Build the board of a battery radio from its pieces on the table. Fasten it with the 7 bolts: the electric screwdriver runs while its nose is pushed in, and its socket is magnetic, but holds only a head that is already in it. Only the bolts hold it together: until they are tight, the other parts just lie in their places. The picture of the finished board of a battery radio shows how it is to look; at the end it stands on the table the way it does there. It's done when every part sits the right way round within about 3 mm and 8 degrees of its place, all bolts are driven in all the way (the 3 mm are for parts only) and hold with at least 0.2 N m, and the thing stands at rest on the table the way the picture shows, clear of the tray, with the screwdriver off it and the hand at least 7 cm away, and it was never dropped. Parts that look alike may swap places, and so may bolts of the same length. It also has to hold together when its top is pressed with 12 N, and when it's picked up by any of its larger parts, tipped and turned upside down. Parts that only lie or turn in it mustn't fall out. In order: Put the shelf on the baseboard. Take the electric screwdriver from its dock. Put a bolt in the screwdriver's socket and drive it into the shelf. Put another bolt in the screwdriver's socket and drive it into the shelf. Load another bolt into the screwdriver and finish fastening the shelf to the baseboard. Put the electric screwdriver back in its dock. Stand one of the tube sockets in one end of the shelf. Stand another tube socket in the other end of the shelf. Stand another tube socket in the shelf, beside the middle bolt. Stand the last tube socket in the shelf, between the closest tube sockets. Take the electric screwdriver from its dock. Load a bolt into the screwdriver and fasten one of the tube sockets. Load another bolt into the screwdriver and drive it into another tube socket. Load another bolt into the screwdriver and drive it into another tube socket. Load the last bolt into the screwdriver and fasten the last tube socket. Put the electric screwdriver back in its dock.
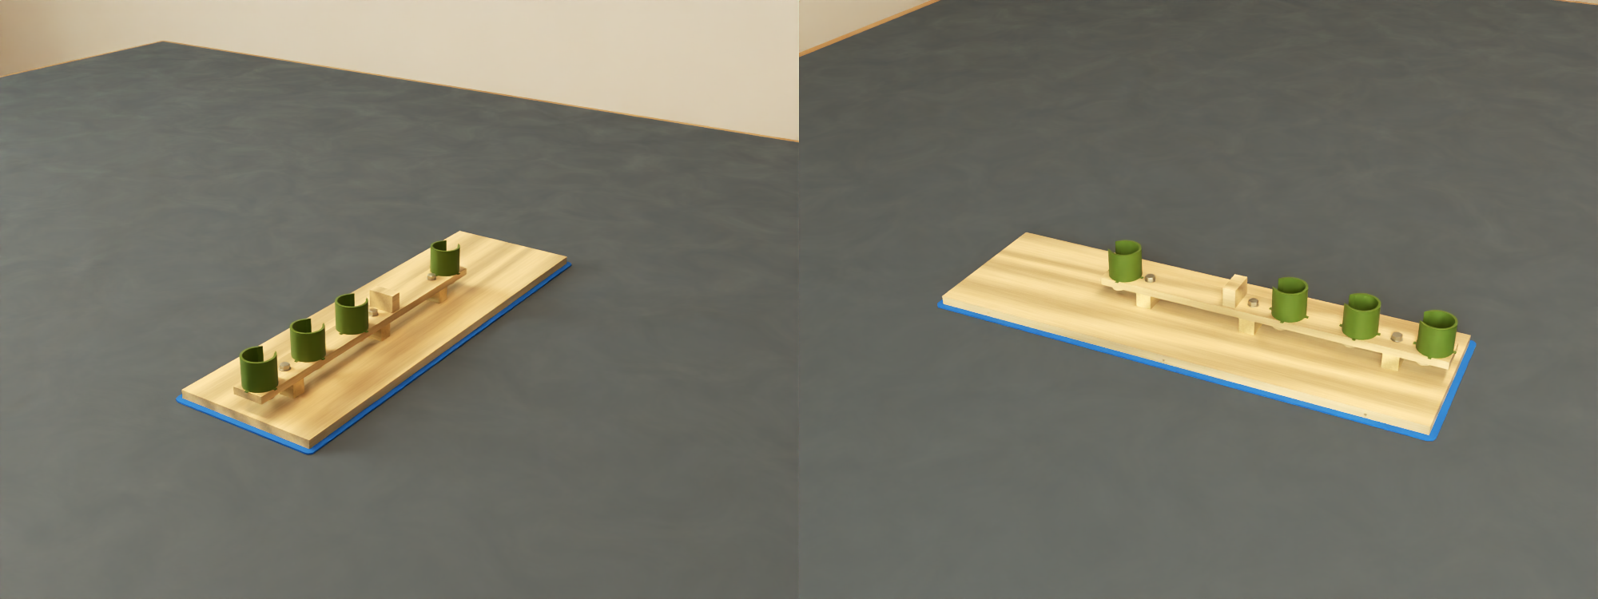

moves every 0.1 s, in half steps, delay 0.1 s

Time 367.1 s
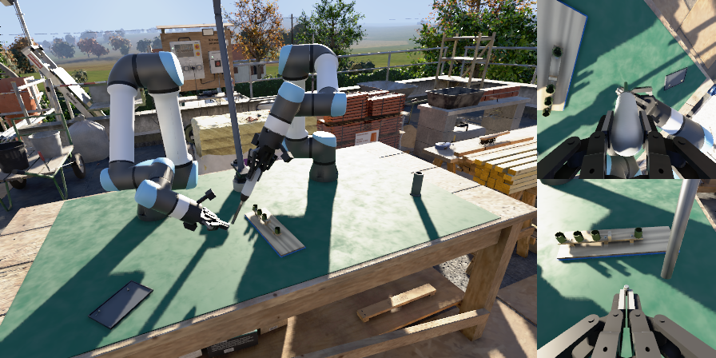C525 R453647468571563530538500408001 L482601468453586481450456425032

R472494432506504485500 L482508480498494510500
R489490451504504489500 L490504492
R505488470504504491500 L496500499
R512490485
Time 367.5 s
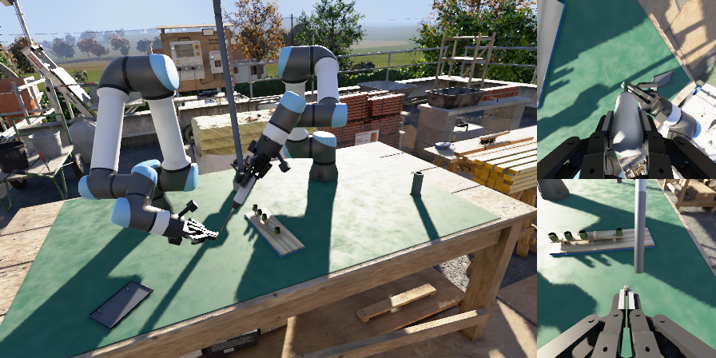C525 R446645453578554531536501407001 L478604463447582478458452423032

R510494495
R504496500
L500498500
hold
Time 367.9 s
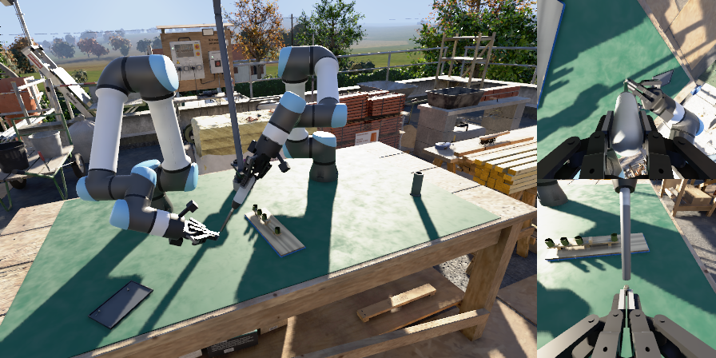C525 R448643451580552530535501406001 L477604463447582477458452423032

hold
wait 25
R502496501497500503500
R506490500489498511500
R508490501486498514500
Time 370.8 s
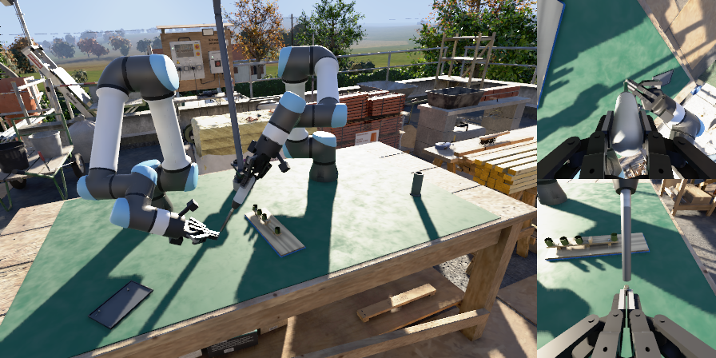C525 R449643451579554530535500406001 L477604463447582478458452423032

R507492503491498512500
R507494503493500514500
R504494501490500526500
R502494501489500530500
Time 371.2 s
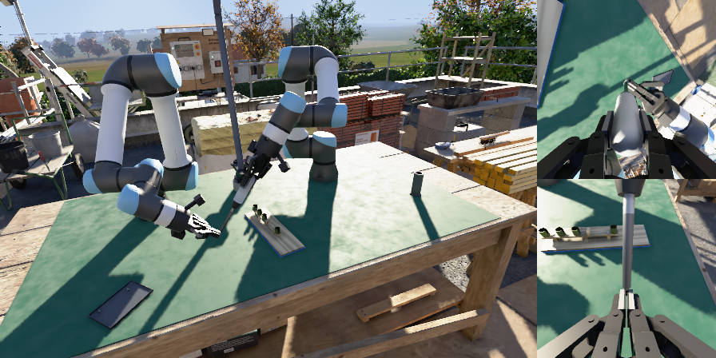C525 R450641452569568525537497407001 L478604463447582478458452423032

R500494500490500526500
R500496500494500515500 L500498500494508500500
R500496500496500505500 L498498499486522497500
L498500499475538493500
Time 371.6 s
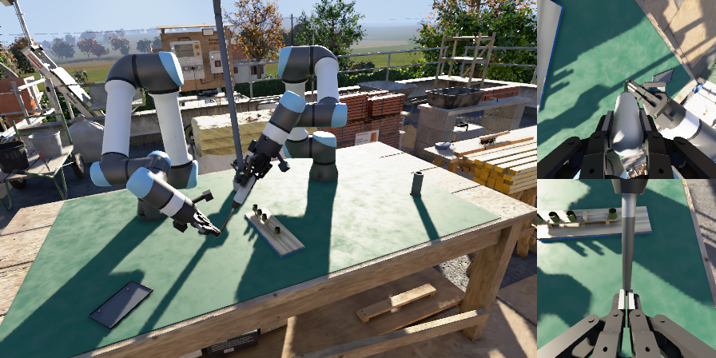C525 R450640452559578522537497407001 L478603463447582477454450427032

R500500500 L500500500464554489500
L500500500456566486500
L500500500455570483500
L498500499457566484500
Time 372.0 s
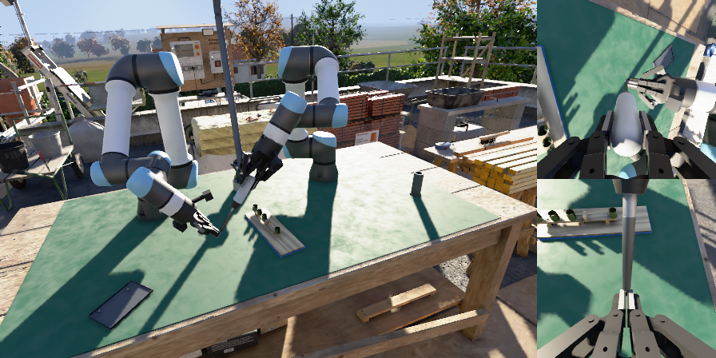C525 R450640452559578521537497407001 L477603463446581478426441468032

L500500500459564485500
L500500500464554487500
L500500500472544489500
L498500499481530493500
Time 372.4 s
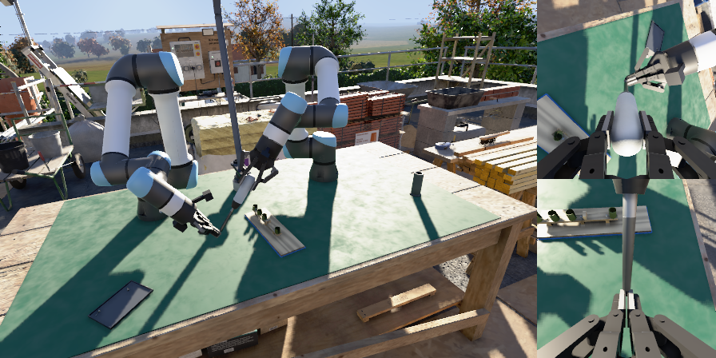C525 R450640452559578521537497407002 L477604463445581479417450524032

hold
hold
hold
L500500500
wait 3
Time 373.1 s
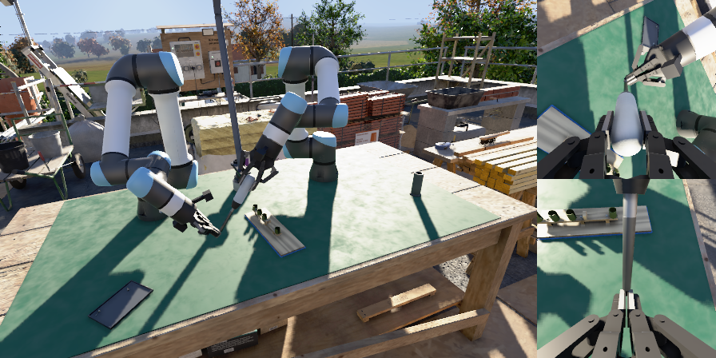C525 R450640452559578521537497407001 L477604462445581479417452530032

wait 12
R502500501500500500514
R502500501500500500504
R500500500
hold
R498500499
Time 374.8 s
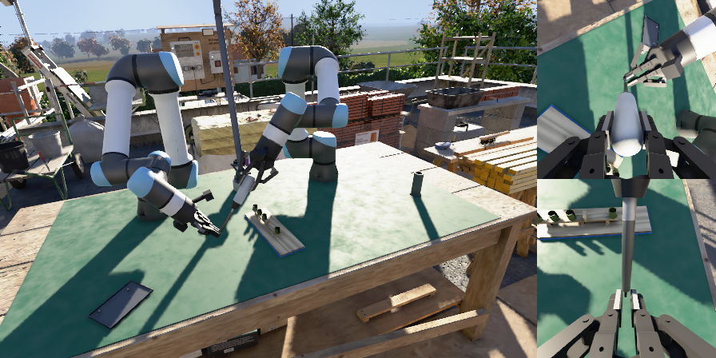C525 R450640452559578521537497407009 L477604462445581479417452530032

R494498498
R487496495 L502496501
R478496492502500501500 L504492501
R470496489503504503503 L507486503
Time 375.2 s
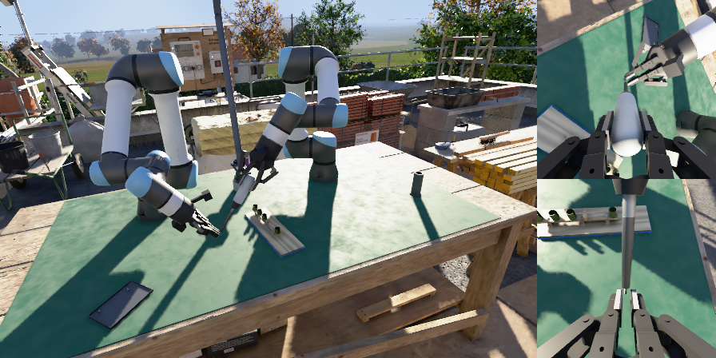C525 R448640451559578521537497407010 L477603463445581479417452530032

R464498487504508508500 L513480505
R458502482504514512500 L517476511501498498500
R446510478506520519496 L515478523506494496500
R435514474508528524500 L510486536513490494500
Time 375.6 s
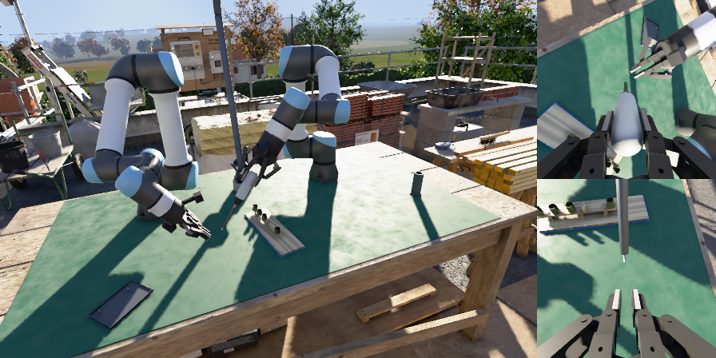C525 R440640448556581519530502405013 L480599464446582479417453529032

R425516467510534529500 L506494551519486488500
R416516462511540532500 L504502568523480483500
R413518463509542533500 L501504582526474478500
R413518463507542533500 L502506591526470476500
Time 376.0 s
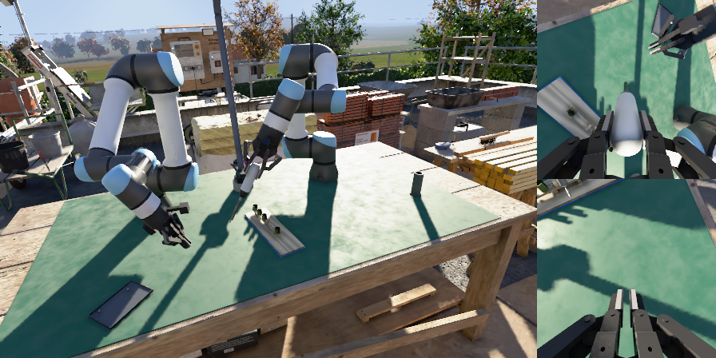C525 R425643442544589514506512401007 L482599475455588484411457514032

R412518463505544532500 L503508595525470473500
R410518462505546532500 L502508597522470470500
R412518463503548533500 L503506595518470468500
R415518464501548530500 L503510589513472471500
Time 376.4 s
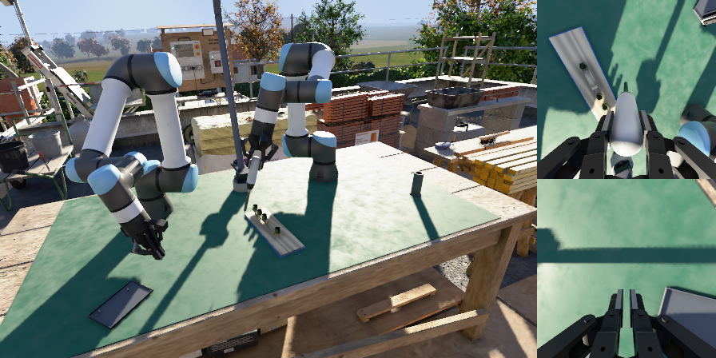C525 R406647434526596507471515405007 L482601495476597493404475486032

R419522465500546528500 L502520575509476476500
R428526469499540525500 L500528556507482481500
R441530474498532523500 L500532539505488487500
R456532481498524516500 L500532523504494491500
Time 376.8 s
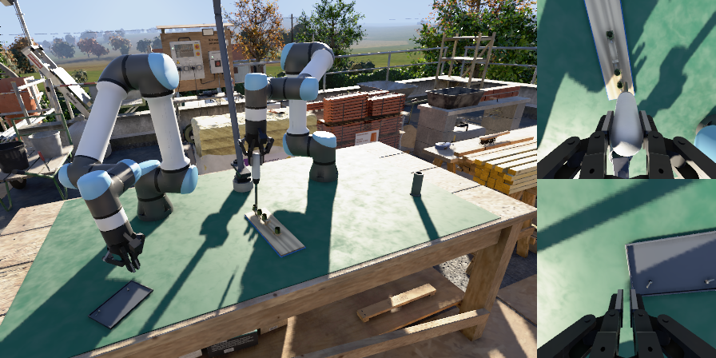C525 R389651426508600502439507421007 L483605511495600497406494468032

R474526488498514510500 L501528509
R488518493498508506500 L501526503
L500518500
L500510500
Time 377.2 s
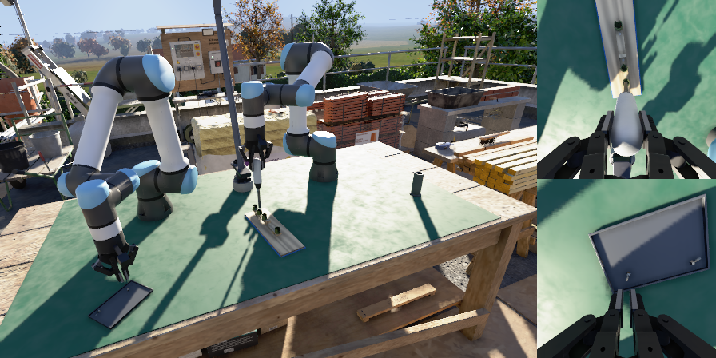C525 R382657423501600501430501429007 L483611514499600498406499465032

hold
hold
hold
hold
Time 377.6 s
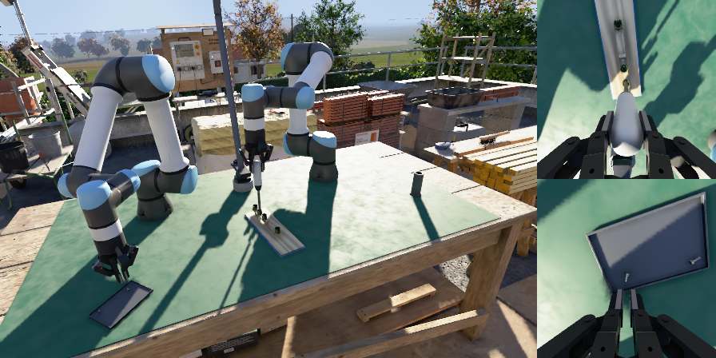C525 R382657423500600501429501429007 L483613514499600498406498465032

hold
hold
hold
hold
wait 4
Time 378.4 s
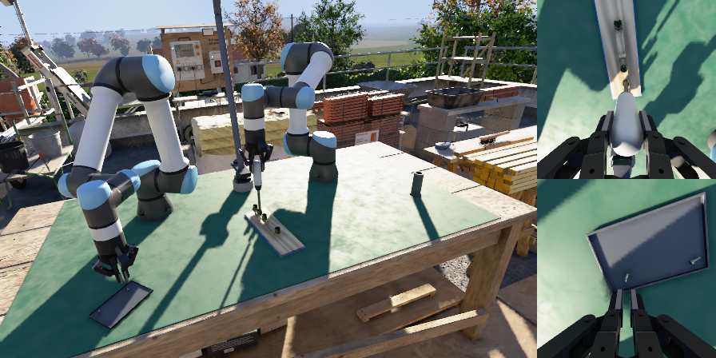C525 R382657423500600501429501429007 L483613514499600498406498465032

hold
hold
hold
hold
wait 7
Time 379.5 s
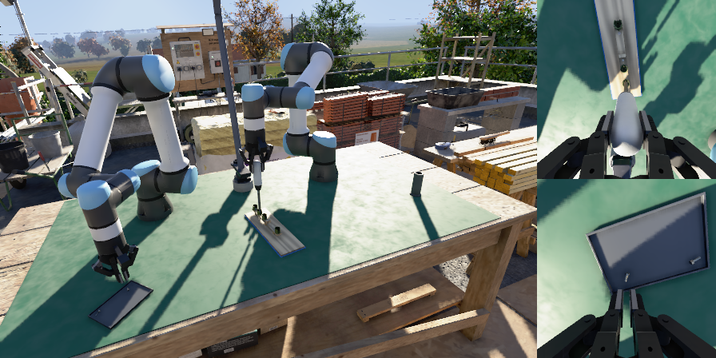C525 R382657423500600501429501429007 L483613514499600498406498465032

hold
R500502500500504500503 L500502500
R503504497500510500500 L501508498
R507510492500516500500 L501510496
R511514489500526500500 L501510498
R511518489500526500500 L500508500
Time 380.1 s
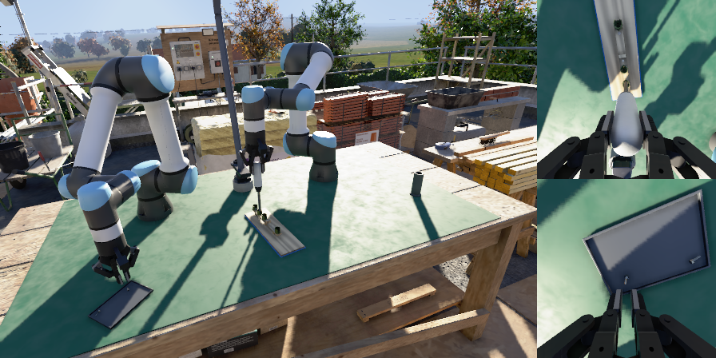C525 R383658422500600501425501434010 L483615513499600498406498465032

R507520492500518500500 L500504500498500499500
R504520495500510500500
R501514498
R500510500
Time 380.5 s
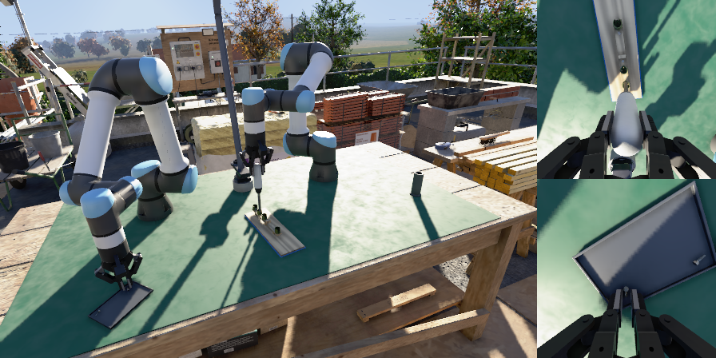C525 R384662421500600501416501446010 L483616513499600498406498465032

R500506500
R500504500
R500502500
R500502500
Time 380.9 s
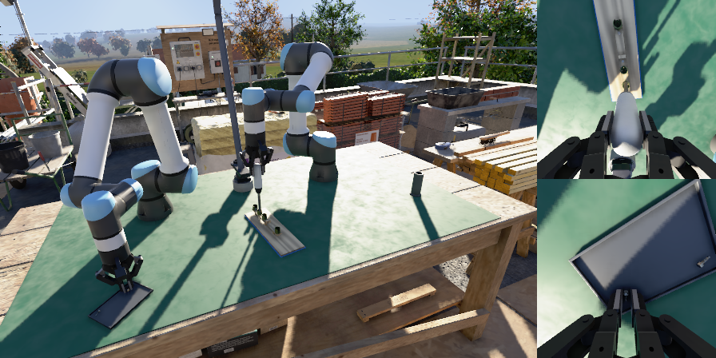C525 R384664421500600501416501446010 L483616513499600498406498465032

R500502500
R500502500500500500489
R500500500
hold
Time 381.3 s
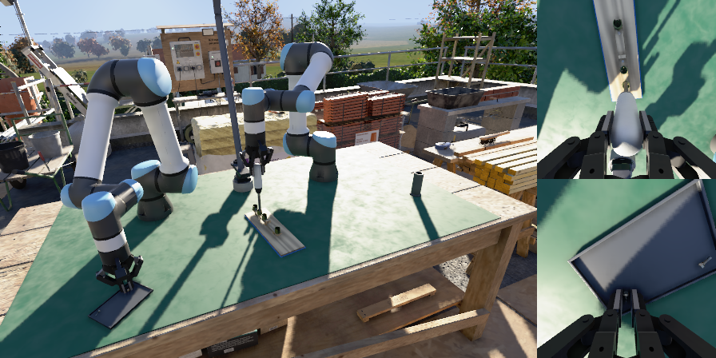C525 R384664421500600501416500446008 L483616513499600498406498465032

hold
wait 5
R500496500
R503496497
R505496491
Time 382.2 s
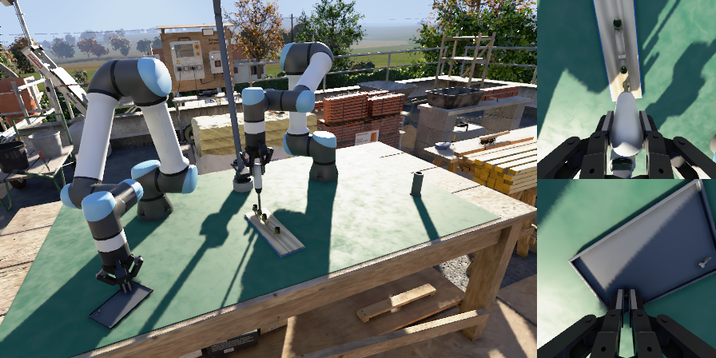C525 R384664421500600501416501446006 L483616513499600498406498465032

R505500491
R505502493
R503504497500500500514
R500502500500500500505
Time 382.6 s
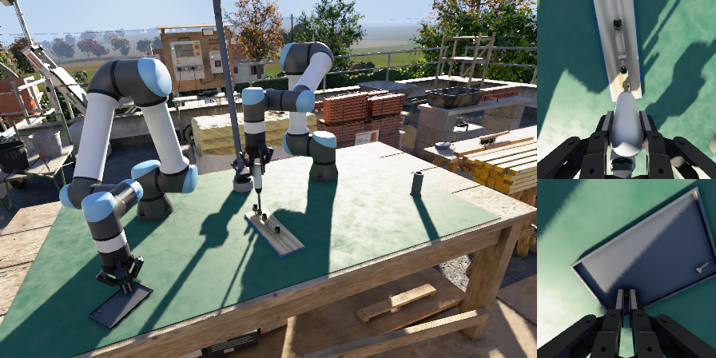C525 R385664419500600501416501446006 L483616513499600498406498465032

hold
hold
hold
hold
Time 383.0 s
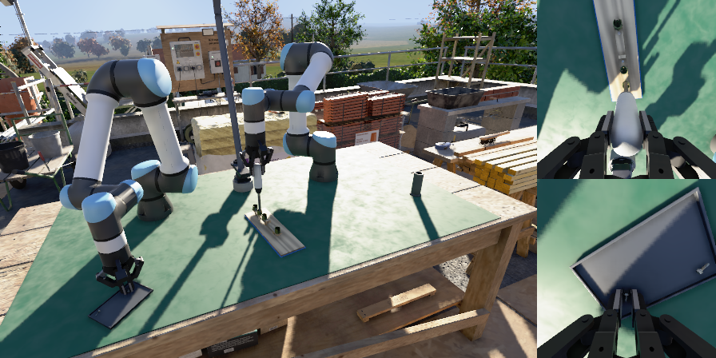C525 R385664419500600501416501446011 L483616513499600498406498465032

R500498500
R500494500
R500488500
R499482502
R498480506
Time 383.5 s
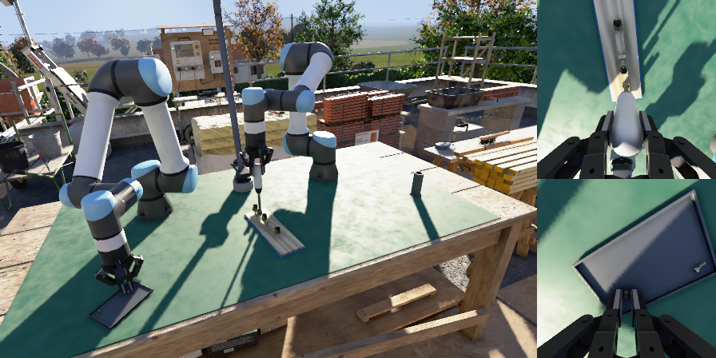C525 R385662419500600501416500446011 L483616513499600498406498465032

R494482511
R491488514
R491494512
R495496507
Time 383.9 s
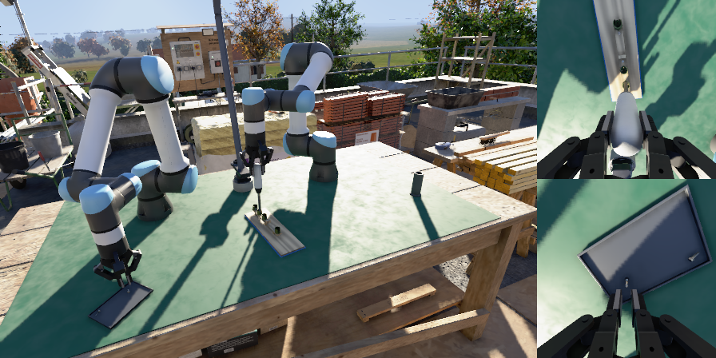C525 R384659421500600501416501446011 L483616513499600498406498465032

hold
hold
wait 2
R499500502
hold
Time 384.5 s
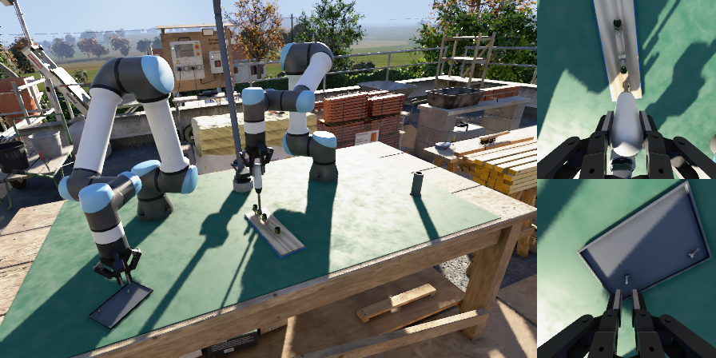C525 R384659422500600501416501446011 L483616513499600498406498465032

hold
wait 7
R501502498
R501506496500502500500
R502514494500506500500
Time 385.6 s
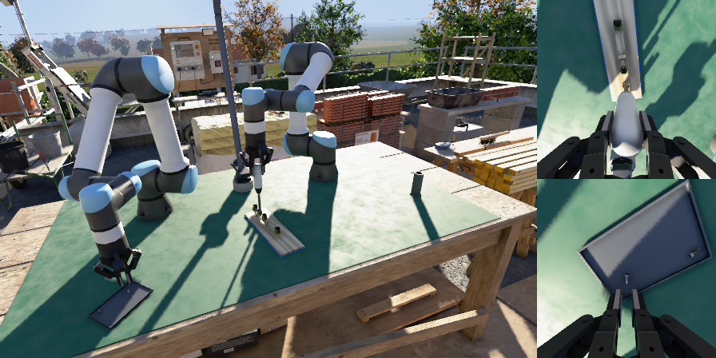C525 R384659422500600501416501446011 L483616513499600498406498465032

R504520495
R503520497500504500500
R501516498
R500510500
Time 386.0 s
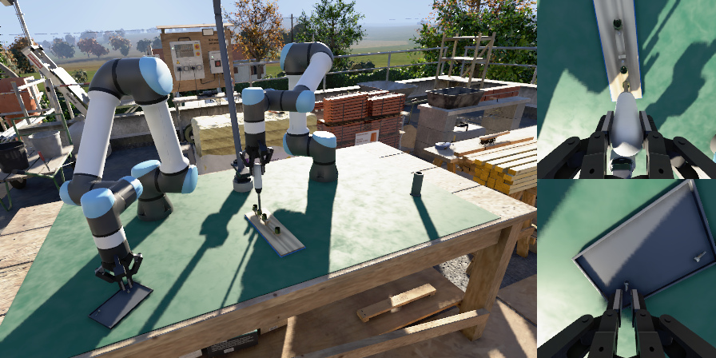C525 R384662421500600501414501449011 L483616513499600498406498465032

R500508500
hold
R500504500
R500502500498500499489
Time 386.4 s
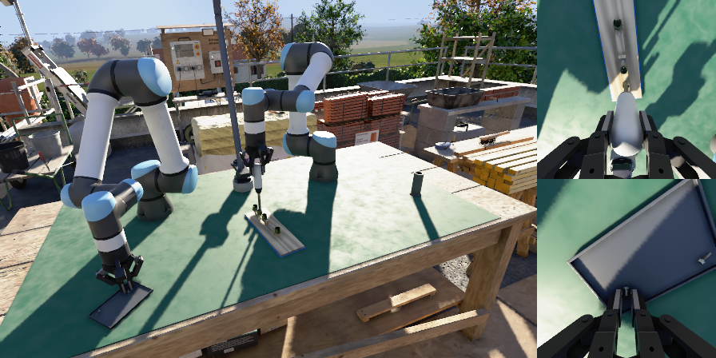C525 R384664421500600501414501449011 L483616513499600498406498465032

hold
hold
hold
hold
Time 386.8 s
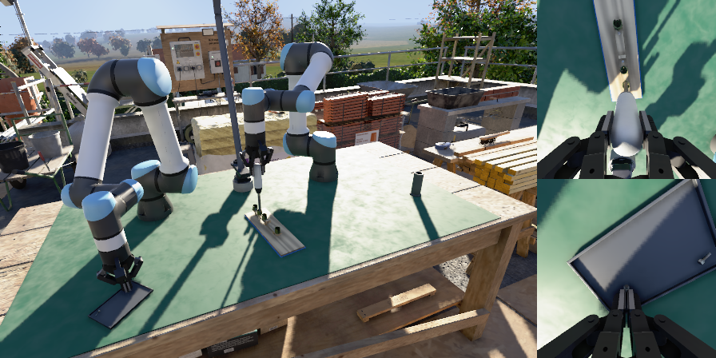C525 R384664421500600500414500449002 L483616513499600498406498465032

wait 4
R499496502
R499490502
R500478500
R500468500
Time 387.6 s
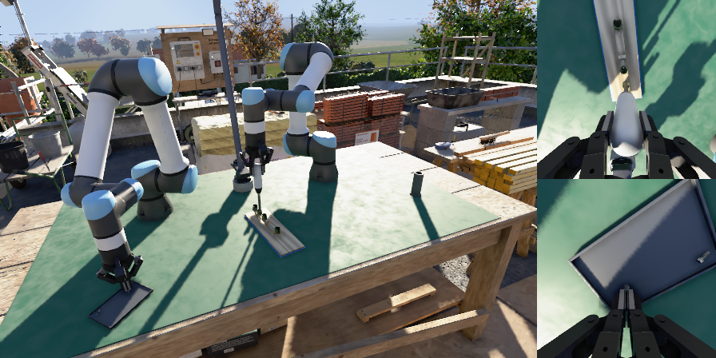C525 R384663421500600500414501449002 L483616513499600498406498465032

R501462498
R501466498502500501500
R500474500
R500484500
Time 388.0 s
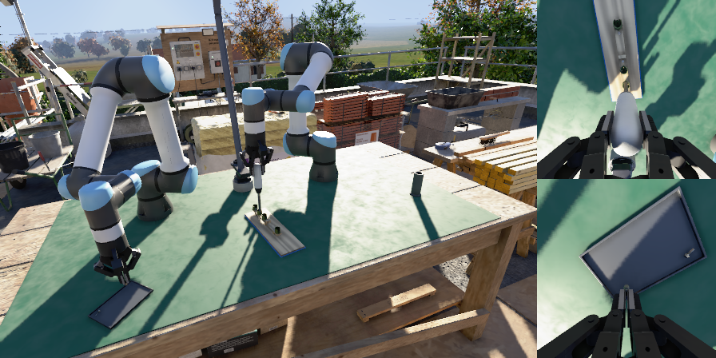C525 R384656421500600500414500449002 L483616513499600498406498465032

hold
hold
hold
hold
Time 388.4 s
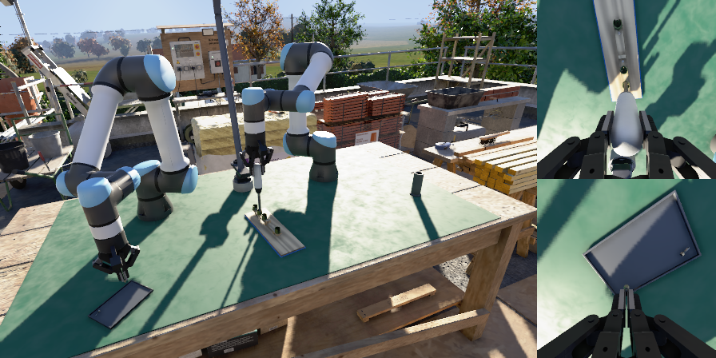C525 R384654421500600501414500449002 L483616513499600498406498465032

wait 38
R505500504498498499500 L500500500
R511498511499496497500 L500504500
R523498519498490495500 L500508500
R536500529496484492500 L500506500
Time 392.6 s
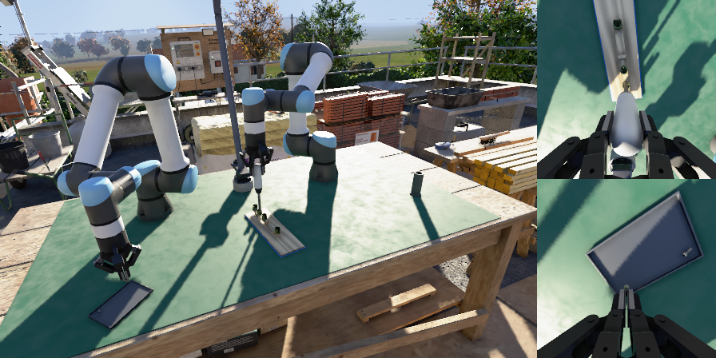C525 R386654422501600500415501447002 L483617513499600498406498465032

R553500541493478489500 L500508500
R566498552492474486500 L500512500
R573498557491470484500 L500512500
R576498559492468482500
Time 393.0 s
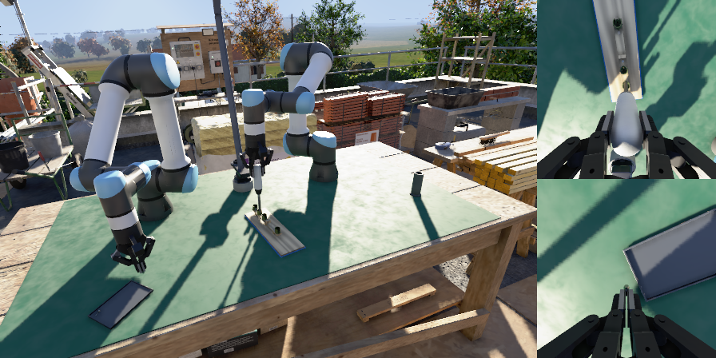C525 R396654430508600497424504435002 L483617513499600498406498465032

R576498560492468482500 L501508498
R579496564492468482500
R577496561491468479500
R577498561491466479500 L500508500
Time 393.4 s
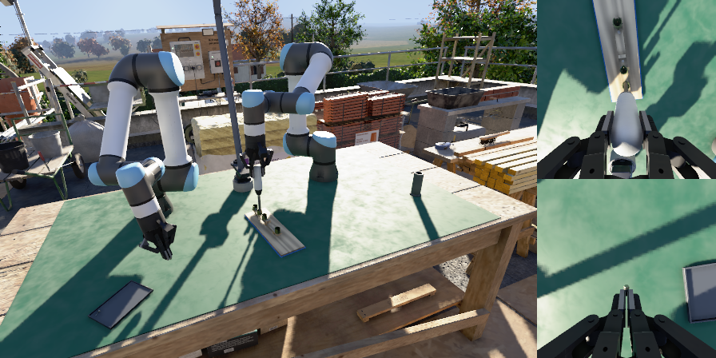C525 R413653444521597493442507419002 L483618513499600499406499465032

R577498563493466480500
R577498563492468482500
R577496563493466480500 L500508500
R579496562493466480500
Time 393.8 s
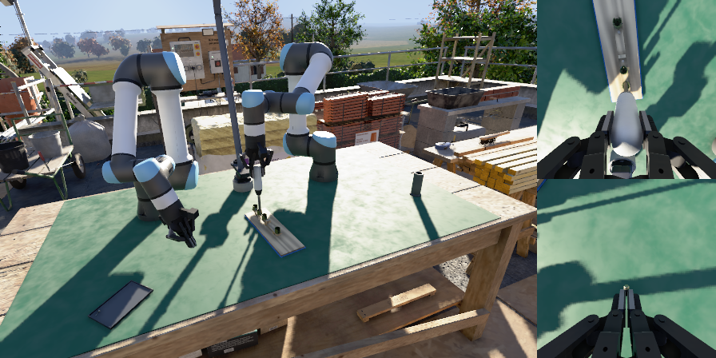C525 R432653459537593494468507406002 L483618513499600499406499465032

R579498562493468480500 L502508501
R579500562491468479500
R577500563491466478500
R579498562491466478500 L500508500
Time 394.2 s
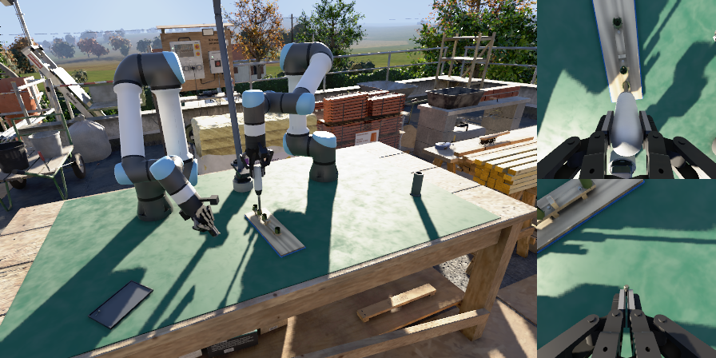C525 R449652472551586499493503400002 L483618513499600498406498465032

R579498562493466478500
R579496564493466478500
R576498560493468478500 L501508498
R573502557493470480500
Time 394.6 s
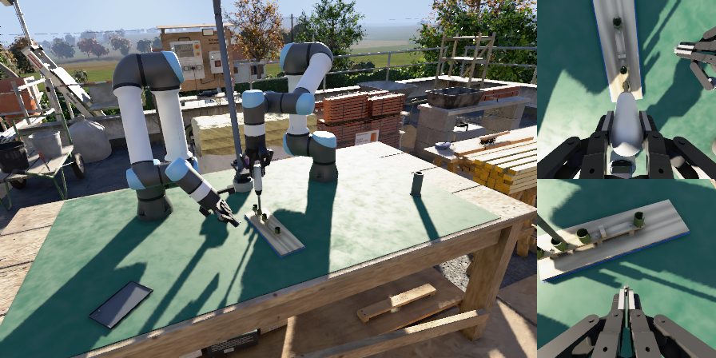C525 R463652484560579507515497401002 L483618513499600498406499465032

R565512550494476483500 L502508501
R555524540497482486500 L502508501
R541532526498488489500
R528536517499492491500 L500508500
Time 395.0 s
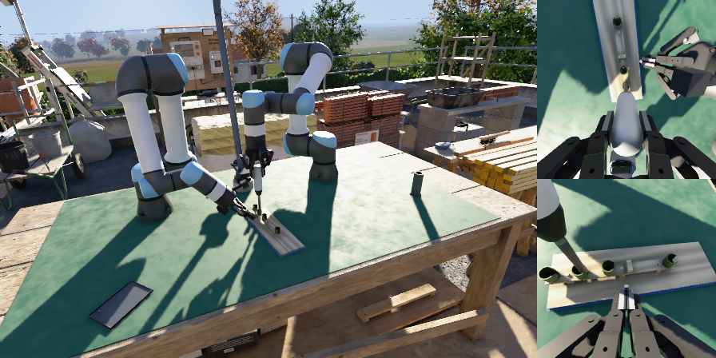C525 R479655496567572515533489406002 L483618513499600498406498465032

R516532508 L500508500
R509524504
R504516501
R501512498 L500508500
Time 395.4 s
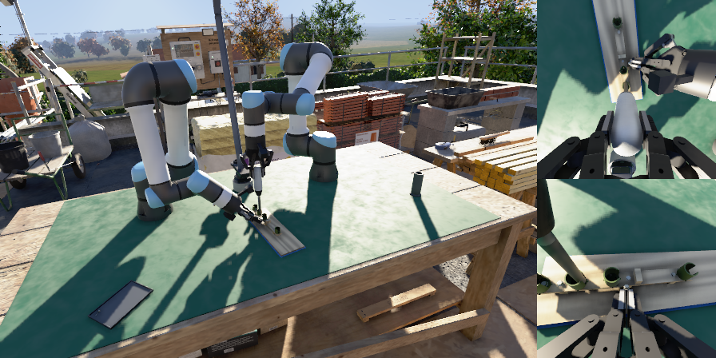C525 R482661498569570517535488407002 L483619513499600498406498465032

R499510497
R500508500 L500508500
R500506500
L501508498
